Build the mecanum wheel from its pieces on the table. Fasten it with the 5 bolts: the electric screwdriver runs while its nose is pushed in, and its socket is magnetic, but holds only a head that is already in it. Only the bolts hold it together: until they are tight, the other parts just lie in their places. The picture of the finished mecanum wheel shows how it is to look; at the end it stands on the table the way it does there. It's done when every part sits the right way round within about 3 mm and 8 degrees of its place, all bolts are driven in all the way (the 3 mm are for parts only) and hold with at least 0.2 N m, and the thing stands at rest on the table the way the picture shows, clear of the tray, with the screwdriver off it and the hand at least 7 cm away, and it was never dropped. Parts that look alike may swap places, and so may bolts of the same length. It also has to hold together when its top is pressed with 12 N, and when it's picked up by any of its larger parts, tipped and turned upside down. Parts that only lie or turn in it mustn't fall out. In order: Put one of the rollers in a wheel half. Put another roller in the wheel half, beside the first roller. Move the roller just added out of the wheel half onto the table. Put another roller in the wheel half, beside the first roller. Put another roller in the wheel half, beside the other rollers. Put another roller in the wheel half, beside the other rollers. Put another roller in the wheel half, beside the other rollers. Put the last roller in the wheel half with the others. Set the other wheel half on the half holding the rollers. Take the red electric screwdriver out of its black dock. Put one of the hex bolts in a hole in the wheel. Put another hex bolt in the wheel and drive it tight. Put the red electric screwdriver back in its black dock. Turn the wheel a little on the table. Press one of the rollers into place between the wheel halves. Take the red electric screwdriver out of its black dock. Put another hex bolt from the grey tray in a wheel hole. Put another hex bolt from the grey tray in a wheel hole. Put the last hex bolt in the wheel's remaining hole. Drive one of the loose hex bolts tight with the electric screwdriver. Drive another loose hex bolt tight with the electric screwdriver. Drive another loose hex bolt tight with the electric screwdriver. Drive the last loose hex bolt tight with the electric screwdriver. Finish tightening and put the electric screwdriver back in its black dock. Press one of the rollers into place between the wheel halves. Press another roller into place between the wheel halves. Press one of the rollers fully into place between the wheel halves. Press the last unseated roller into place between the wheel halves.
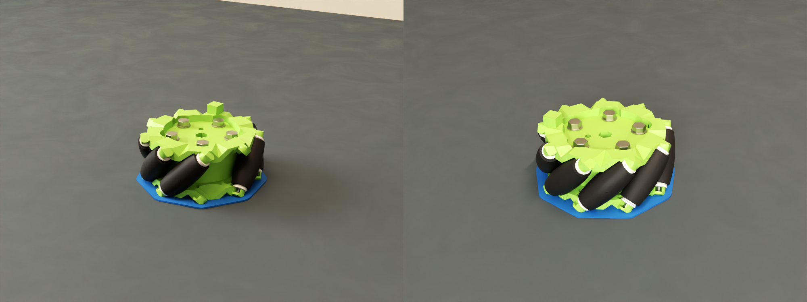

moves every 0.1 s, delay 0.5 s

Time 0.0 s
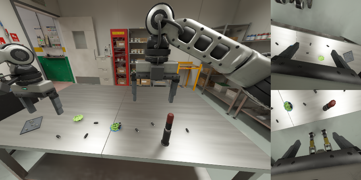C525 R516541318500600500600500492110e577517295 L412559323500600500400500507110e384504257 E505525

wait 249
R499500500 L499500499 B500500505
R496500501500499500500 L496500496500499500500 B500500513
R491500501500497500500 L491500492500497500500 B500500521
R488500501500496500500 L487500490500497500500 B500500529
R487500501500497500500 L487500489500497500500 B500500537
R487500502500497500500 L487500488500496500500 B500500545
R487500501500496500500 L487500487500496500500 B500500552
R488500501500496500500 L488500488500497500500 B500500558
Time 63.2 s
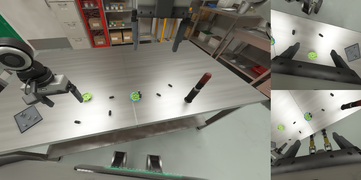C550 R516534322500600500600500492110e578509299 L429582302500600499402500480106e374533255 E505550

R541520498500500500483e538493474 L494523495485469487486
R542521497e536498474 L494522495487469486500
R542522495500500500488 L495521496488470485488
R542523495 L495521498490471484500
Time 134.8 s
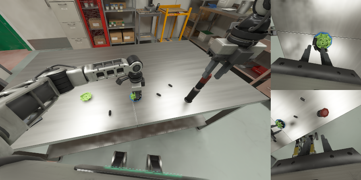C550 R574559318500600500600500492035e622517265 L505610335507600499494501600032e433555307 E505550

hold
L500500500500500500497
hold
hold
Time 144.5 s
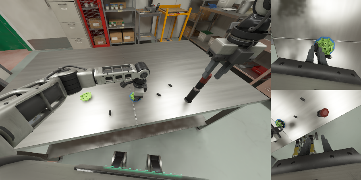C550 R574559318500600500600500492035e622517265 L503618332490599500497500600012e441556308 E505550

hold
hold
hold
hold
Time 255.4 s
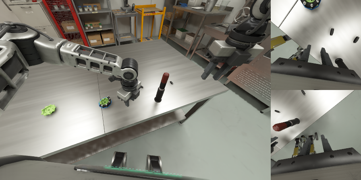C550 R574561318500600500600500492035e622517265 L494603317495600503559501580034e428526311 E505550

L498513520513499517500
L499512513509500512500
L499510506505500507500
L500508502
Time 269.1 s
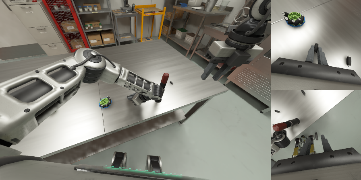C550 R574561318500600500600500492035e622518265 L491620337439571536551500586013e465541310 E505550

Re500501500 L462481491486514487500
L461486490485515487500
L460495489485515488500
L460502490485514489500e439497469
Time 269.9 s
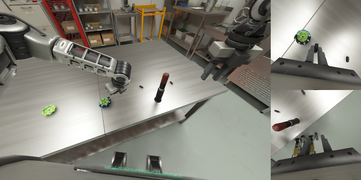C550 R574561318500600500600500492035e622518265 L470601333472592529574502567013e421520308 E505550

L480508495492507496500
L490505498496504499500
L496502499
hold
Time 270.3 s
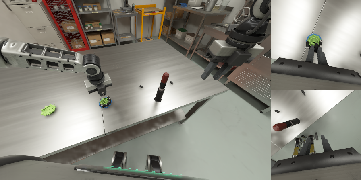C550 R574560318500600500600500492035e622517265 L453604329491599510587502550013e398521295 E505550

L500500500500500500500
hold
hold
hold
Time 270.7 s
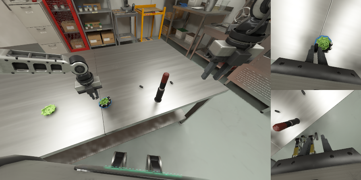C550 R574560318500600500600500492035e622517265 L444607326499600498592502540013e391524288 E505550

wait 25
L500501500
L500504500
L501509501
L502515501500501500500e506503506
Re500500500 L502518501
L501517502
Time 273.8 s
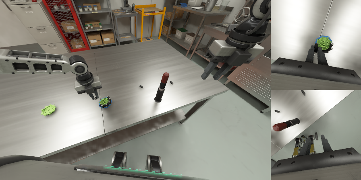C550 R574560318500600500600500492035e622517265 L443608326498600498592503539013e391524288 E505550

L501513501
L500510500
hold
L500501500
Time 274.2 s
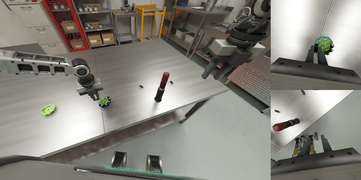C550 R574560318500600500600500492035e622517265 L444612327498600498592503538013e393524291 E505550

hold
hold
hold
hold
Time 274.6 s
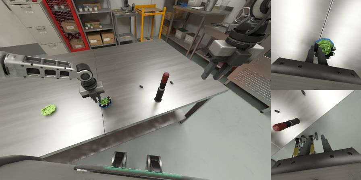C550 R574560318500600500600500492035e622517265 L444617327498600498592503539013e394526292 E505550

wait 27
L500501500
L500502499
L500503498
L500503498
L500503499
L501502500
hold
L500502501
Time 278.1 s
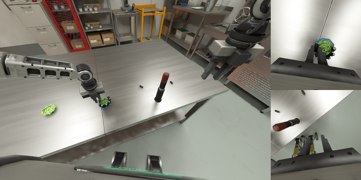C550 R574560318500600500600500492035e622517265 L444618327498600498592503538013e394527292 E505550

hold
hold
hold
hold
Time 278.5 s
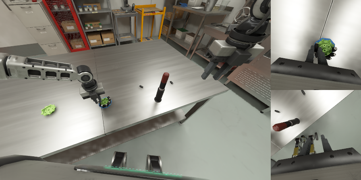C550 R574560318500600500600500492035e622517265 L444619326498600498592502538013e394527292 E505550

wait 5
L500501500499500499500
hold
L501501499497500499500
L501501499495500498500
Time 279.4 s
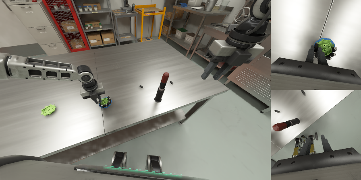C550 R574560318500600500600500492035e622517266 L444619326498600497592503538013e395527293 E505550

L501501499495500498500
L501501499496501498500
L500501499
L500501499
L499502500501499500500
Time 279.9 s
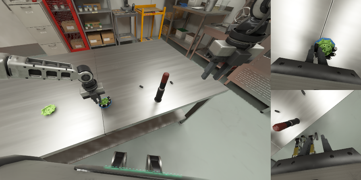C550 R574560318500600500600500492035e622517265 L445619326499600495592502538013e395527293 E505550

L499503500502499501500
L500503500502500502500
L500503500502500502500
hold
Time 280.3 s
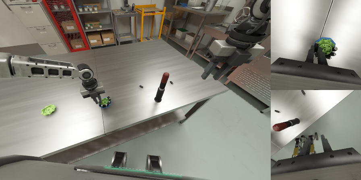C550 R574560318500600500600500492035e622517265 L445619326502599490593502537013e395528293 E505550

hold
hold
hold
hold
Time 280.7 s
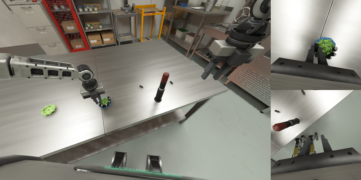C550 R574560318500600500600500492035e622517266 L445620326500600492592503538013e395528293 E505550

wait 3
L500502501
L500501500
L500500500
L500500500500500500515
L500500500500500500509
hold
L500498501
L500494501
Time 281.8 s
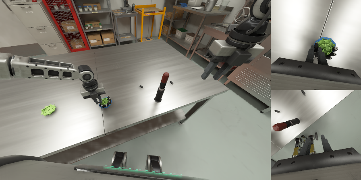C550 R574560318500600500600500492035e622517265 L445620326500600493592503538013e395528293 E505550

L501489500
L503485499501500500506
L508485498502500500500
L513487496502500500504
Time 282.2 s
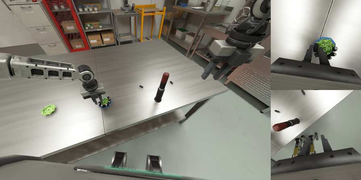C550 R574560318500600500600500492035e622517265 L445620326500600493592503538022e395528293 E505550

L517490493503500500500
L519492492504500499500
L516494493503500499500
L511497495502500500500
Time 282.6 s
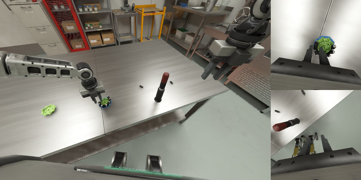C550 R574560318500600500600500492035e622517265 L446616326500600493592503538028e394526292 E505550

L506499497
L502500499500500500505
hold
L499500500500500500496
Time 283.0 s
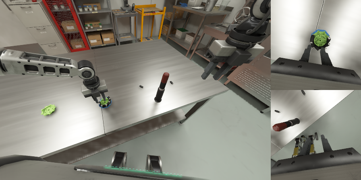C550 R574560318500600500600500492035e622517265 L452611323500600498592501538032e395524293 E505550

hold
L500500500
hold
hold
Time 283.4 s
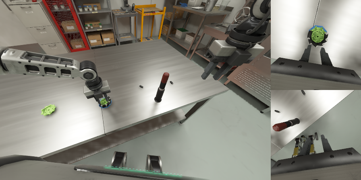C550 R574560318500600500600500492035e622517265 L455610322500600500592500538037e396524294 E505550

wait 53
L500500500500500500505
L500500501500497500500
L500501502500492500512
L501502504500483500500
L502503505500474500513
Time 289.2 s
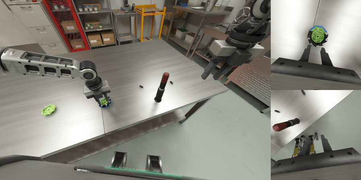C550 R574560318500600500600500492035e622517265 L455610322500600500592500538033e396524294 E505550

L502503507500468500500e504500504
L502503508500465500513
L502504508500464500500
L502504508500464500513
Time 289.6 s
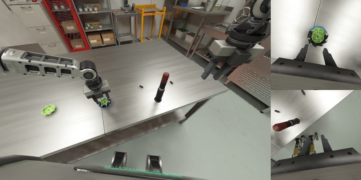C550 R574560318500600500600500492035e622517265 L455610322500600500590500543050e396524294 E505550

L502503508500464500500e504502503
L502502508500464500509
L502503507500467500500
L501506506500471500500
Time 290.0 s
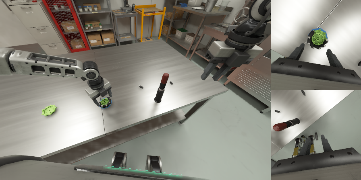C550 R574561318500600500600500492035e622518265 L456612325500600500563500578076e398526295 E505550

L501511504500479500500
L501515503500488500500
L500515501500495500500e504504503
L499510501501499500505
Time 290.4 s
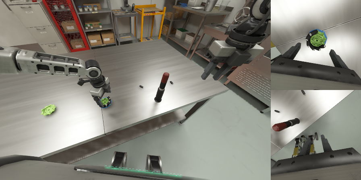C550 R574560318500600500600500492035e622517265 L457613328500600500514500599098e400527297 E505550

L500506501
L499505502
L499503504500500500497
L499502503
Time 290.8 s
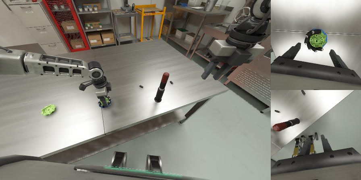C550 R574560318500600500600500492035e622517265 L457617330500600500482501598098e401530298 E505550

L497498502
L492493502
L492492502
L496496500
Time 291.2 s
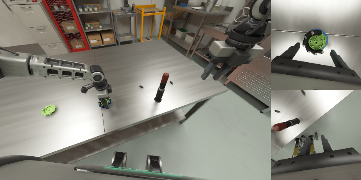C550 R574561318500600500600500492035e622517265 L457621331500600500481500598103e402531299 E505550

L499498499
L499497498
L499497496
L500498494
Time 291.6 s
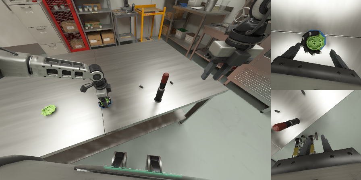C550 R574561318500600500600500492035e622517265 L455620332500600500480500598100e401531298 E505550

L501500494500503500500
L501501496500509500500
L502502497499518500500
L504504496499527500500
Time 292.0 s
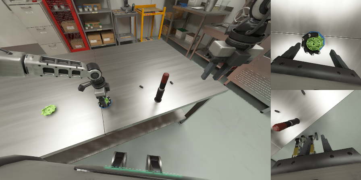C550 R574561318500600500600500492035e622517265 L454618332500600500481500598100e400530297 E505550

L505504495500532500500e504499503
L505504495500533500500
L503504496500528500500
L502503497500520500500
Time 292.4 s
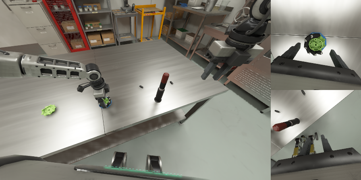C550 R574561318500600500600500492035e622517265 L454618330500600501486500599100e399530297 E505550

L502502500500511500500
L502502502500504500500
L502503503
hold
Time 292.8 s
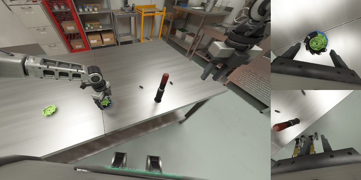C550 R574562318500600500600500492035e622518265 L456621328500600500530500595100e401531298 E505550

L499498504
L496494507
L495493507
L497496504
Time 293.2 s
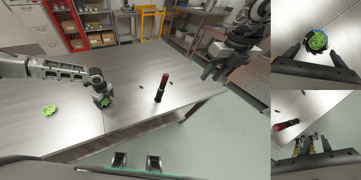C550 R574562318500600500600500492035e622518265 L457622328500600500548500588100e402531298 E505550

L498497500
L498497498
L497497496
L496498495
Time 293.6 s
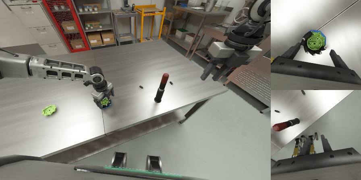C550 R574562318500600500600500492035e622518265 L457621329500600500548500588100e402531298 E505550

L497496495
L500493496
L505488496
L509484495e502490501
